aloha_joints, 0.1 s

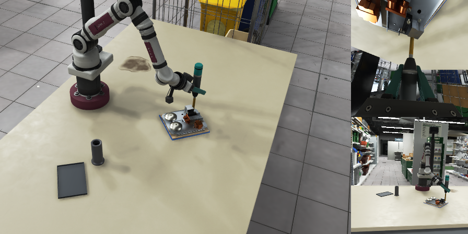R joints 8 40 113 -74 -57 49, 462 121 881, 40 70 -59, -87 50 0, 33. Camera 786 -1160 1820, -24 73 -64, 93 36 7
[0.135, 0.699, 1.981, -1.295, -0.992, 0.848, 0.41]

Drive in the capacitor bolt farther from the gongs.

[0.132, 0.709, 1.978, -1.284, -0.991, 0.836, 0.00]
